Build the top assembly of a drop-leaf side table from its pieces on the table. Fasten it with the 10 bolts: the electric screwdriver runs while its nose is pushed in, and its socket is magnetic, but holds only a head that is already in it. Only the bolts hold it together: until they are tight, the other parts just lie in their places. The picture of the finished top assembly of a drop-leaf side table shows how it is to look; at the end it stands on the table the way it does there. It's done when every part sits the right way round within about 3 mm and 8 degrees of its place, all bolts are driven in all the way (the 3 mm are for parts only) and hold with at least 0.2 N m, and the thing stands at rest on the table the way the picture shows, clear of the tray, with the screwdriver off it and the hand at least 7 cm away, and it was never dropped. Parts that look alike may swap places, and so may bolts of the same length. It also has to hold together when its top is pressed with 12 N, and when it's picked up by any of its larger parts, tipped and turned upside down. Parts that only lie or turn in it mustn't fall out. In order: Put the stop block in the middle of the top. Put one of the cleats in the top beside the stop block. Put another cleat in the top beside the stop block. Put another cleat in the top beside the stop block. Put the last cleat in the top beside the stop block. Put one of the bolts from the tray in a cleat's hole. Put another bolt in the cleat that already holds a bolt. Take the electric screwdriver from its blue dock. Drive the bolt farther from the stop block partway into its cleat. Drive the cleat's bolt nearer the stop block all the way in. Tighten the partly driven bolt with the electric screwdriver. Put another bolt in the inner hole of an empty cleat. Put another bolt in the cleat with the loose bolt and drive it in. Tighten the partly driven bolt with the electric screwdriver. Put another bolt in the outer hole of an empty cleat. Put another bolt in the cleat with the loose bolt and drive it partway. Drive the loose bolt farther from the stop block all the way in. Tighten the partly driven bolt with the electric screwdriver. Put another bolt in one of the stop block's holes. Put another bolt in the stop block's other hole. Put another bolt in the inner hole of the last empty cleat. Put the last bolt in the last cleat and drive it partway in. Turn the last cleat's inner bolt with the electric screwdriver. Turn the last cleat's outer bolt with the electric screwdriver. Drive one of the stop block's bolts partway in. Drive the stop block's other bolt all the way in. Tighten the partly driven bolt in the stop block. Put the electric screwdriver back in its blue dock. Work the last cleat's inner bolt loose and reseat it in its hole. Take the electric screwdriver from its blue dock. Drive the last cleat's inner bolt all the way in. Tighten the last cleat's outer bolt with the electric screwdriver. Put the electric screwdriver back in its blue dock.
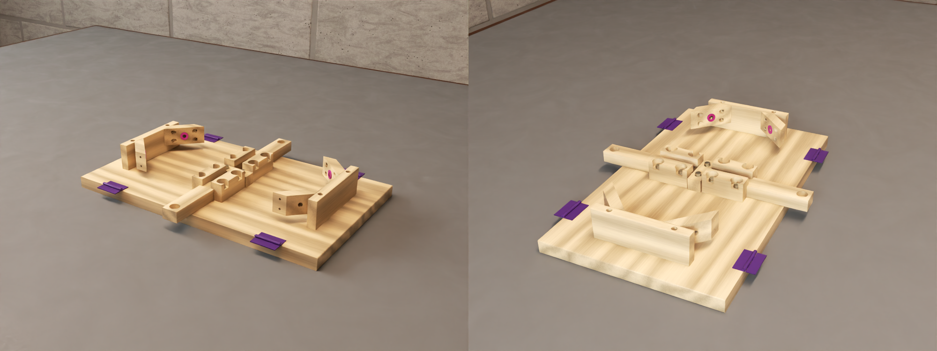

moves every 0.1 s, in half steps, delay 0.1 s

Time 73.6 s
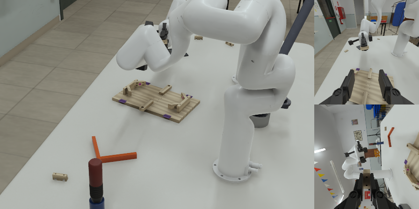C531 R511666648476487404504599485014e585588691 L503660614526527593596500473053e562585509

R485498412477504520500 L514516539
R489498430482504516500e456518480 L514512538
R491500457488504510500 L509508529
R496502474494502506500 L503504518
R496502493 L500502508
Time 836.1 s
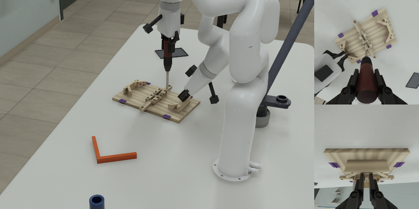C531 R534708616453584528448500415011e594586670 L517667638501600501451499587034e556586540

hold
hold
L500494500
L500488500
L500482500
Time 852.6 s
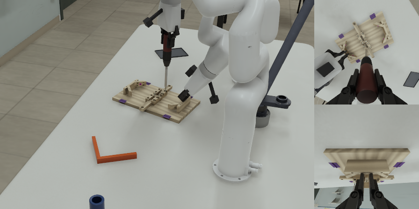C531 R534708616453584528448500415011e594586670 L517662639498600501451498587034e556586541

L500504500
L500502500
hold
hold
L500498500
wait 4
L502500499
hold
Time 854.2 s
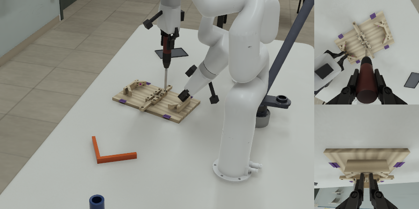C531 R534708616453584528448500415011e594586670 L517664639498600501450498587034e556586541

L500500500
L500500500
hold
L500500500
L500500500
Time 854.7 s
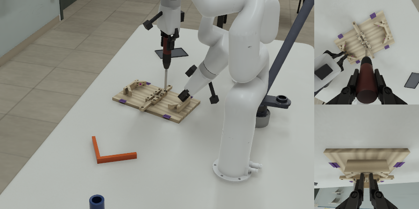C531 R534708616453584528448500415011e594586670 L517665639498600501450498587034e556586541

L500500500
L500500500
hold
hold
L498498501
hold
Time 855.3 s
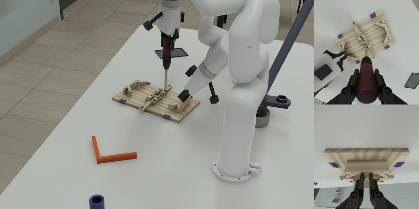C531 R534708616453584528448500415011e594586670 L517665639498600501450498587034e556586541

hold
L500498500
hold
hold
L500500500
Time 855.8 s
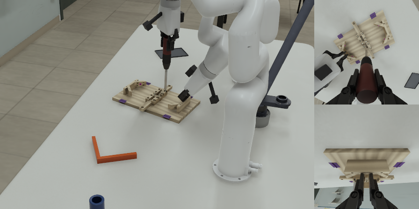C531 R534708616453584528448500415011e594586670 L517665639498600501450498587034e556586541

L500502500
L500504500
L500504500
L499502498
L499500496501500502500
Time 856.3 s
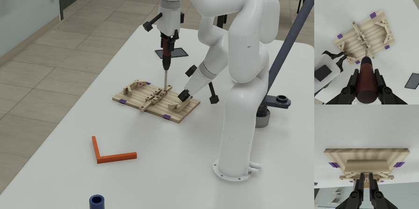C531 R534708616453584528448500415011e594586670 L517666639498600501451498587034e555586541

L499498496
hold
L499498498
hold
hold
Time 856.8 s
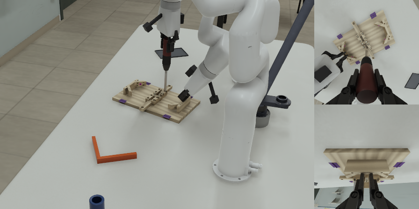C531 R534708616453584528448500415011e594586670 L517666639498600501450498587034e556586540

hold
hold
hold
L500498500498500501500
hold
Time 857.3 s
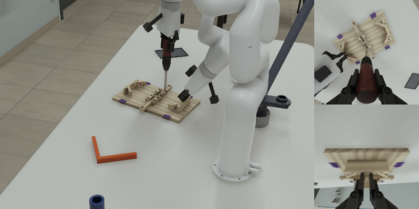C531 R534708616453584528448500415011e594586670 L517666639498600501450498587034e556586540

hold
hold
hold
L500498500
hold
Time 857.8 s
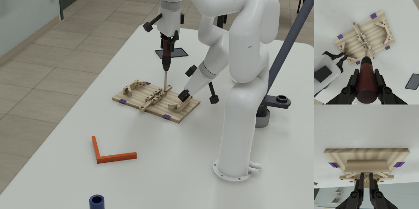C531 R534708616453584528448500415011e594586670 L517666639498600501451498587034e556586541

hold
hold
hold
hold
hold
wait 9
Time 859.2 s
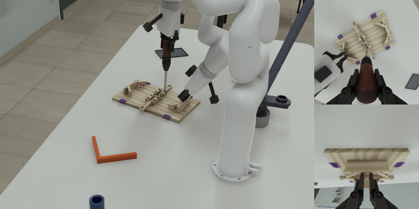C531 R534708616453584528448500415011e594586670 L517666639498600501450498587034e556586540

hold
hold
hold
hold
hold
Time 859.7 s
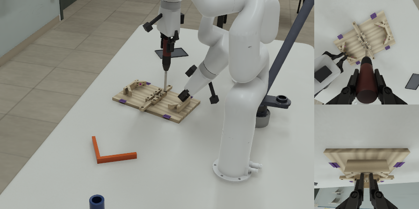C531 R534708616453584528448500415011e594586670 L517666639498600501450498587034e556586540

hold
hold
hold
hold
hold
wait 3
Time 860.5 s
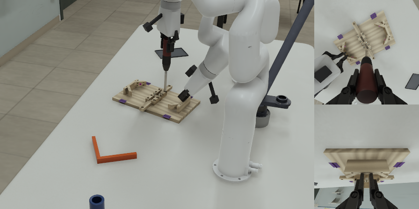C531 R534708616453584528448500415011e594586670 L517666639498600501450498587034e556586540

hold
hold
hold
hold
hold
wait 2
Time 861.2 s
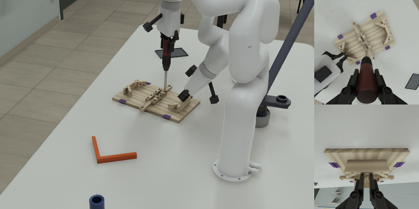C531 R534708616453584528448500415011e594586670 L517666639498600501450498587034e556586540

hold
hold
hold
hold
hold
hold
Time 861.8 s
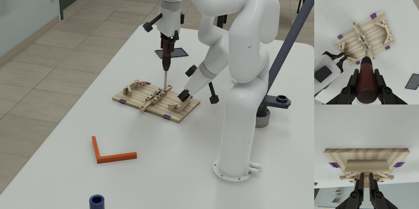C531 R534708616453584528448500415011e594586670 L517666639498600501450498587034e556586540

hold
hold
hold
hold
L499500498
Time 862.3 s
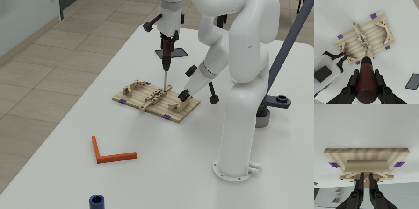C531 R534708616453584528448500415011e594586670 L517666639498600501450498587034e556586540

hold
hold
L499498498
hold
hold
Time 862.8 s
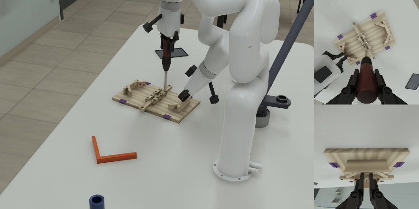C531 R534708616453584528448500415011e594586670 L517667638498600501450498587034e556586540

L500500500
hold
hold
hold
hold
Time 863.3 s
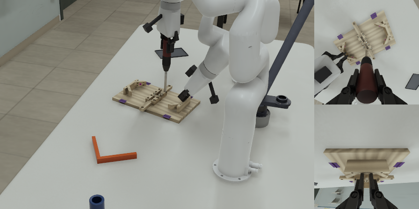C531 R534708616453584528448500415011e594586670 L517667638498600501450498587034e556586540

hold
hold
hold
hold
hold
hold
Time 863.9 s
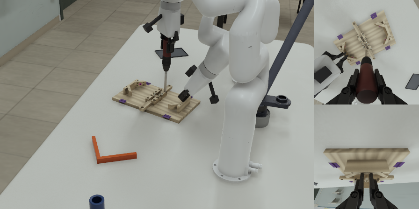C531 R534708616453584528448500415011e594586670 L517667638498600501450498587034e556586540

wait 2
R503510503
R501512504 L500500500
R502512506
R502514506 L499502498
R502516506
L499502498
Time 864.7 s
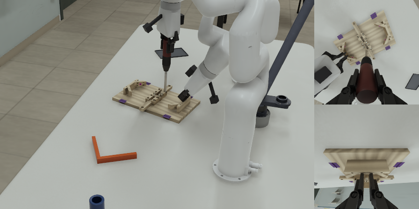C531 R534708616453584528448500415011e594586670 L517667638498600501451498587034e556586540

L499504498
R502516508
hold
hold
hold
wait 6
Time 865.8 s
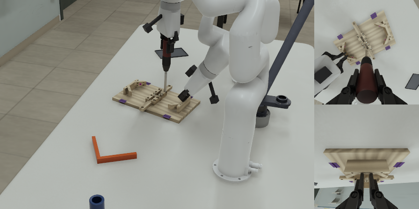C531 R534708616453584528448500415011e594586670 L517667638498600501450498587034e556586540

hold
hold
hold
hold
hold
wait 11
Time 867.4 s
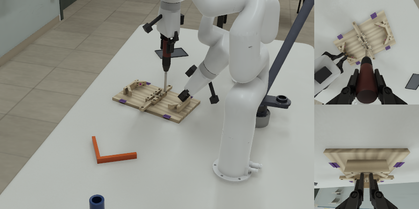C531 R534708616453584528448500415011e594586670 L517667638498600501450498587034e556586540

hold
hold
hold
hold
hold
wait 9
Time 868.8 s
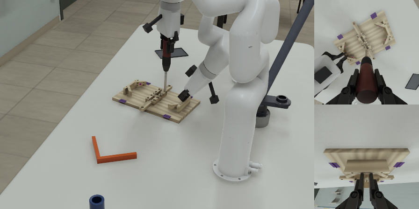C531 R534708616453584528448500415011e594586670 L517667638498600501450498587034e556586540

hold
hold
hold
hold
hold
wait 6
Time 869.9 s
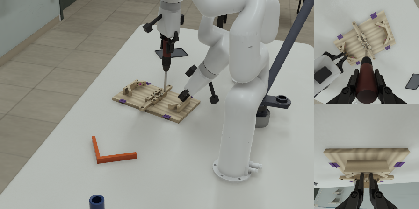C531 R534708616453584528448500415011e594586670 L517667638498600501450498587034e556586540

hold
hold
hold
hold
hold
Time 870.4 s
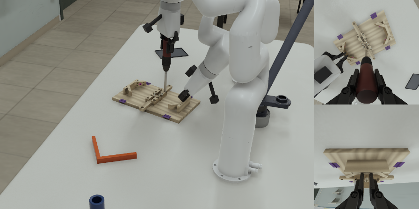C531 R534708616453584528448500415011e594586670 L517667638498600501450498587034e556586540

hold
hold
L500502500
hold
L503498501
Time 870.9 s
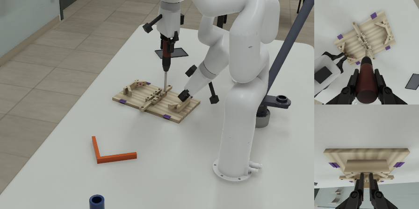C531 R534708616453584528448500415011e594586670 L517667638498600501450498587034e556586540

L503496501
hold
hold
hold
L501498502
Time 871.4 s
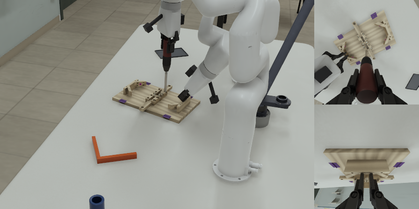C531 R534708616453584528448500415011e594586670 L517667638498600501450498587034e556586540

hold
L500500500
L500500500
hold
hold
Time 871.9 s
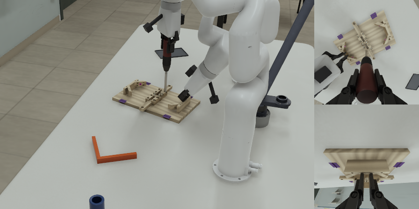C531 R534708616453584528448500415011e594586670 L517667638498600501451498587034e556586540

hold
hold
hold
hold
hold
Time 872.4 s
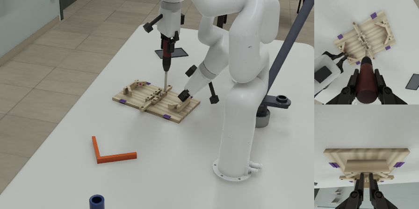C531 R534708616453584528448500415011e594586670 L517667638498600501450498587034e556586541

hold
hold
hold
hold
hold
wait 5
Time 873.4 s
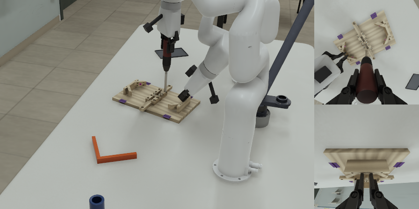C531 R534708616453584528448499415011e594586670 L517667638498600501450498587034e556586540

hold
hold
hold
hold
hold
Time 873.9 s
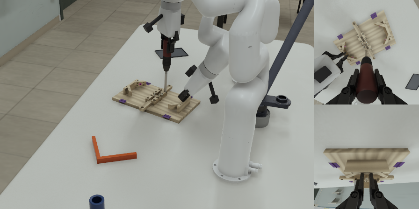C531 R534708616453584528448499415011e594586670 L517667638498600501450498587034e556586540

hold
hold
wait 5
L500500500
hold
L500498500
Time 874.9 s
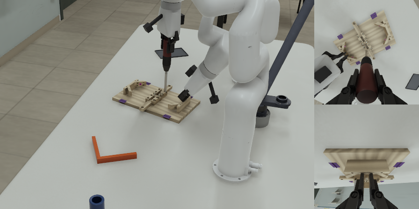C531 R534708616453584528448499415011e594586670 L517667638498600501450498587034e556586540

L501496502
hold
hold
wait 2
L501498502
L501500502
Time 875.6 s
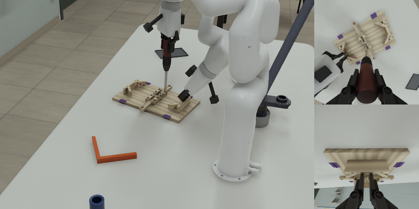C531 R534708616453584528448499415011e594586670 L517667639498600500450499587034e556586541

L501500502502500499500
L500500500
hold
hold
hold
hold
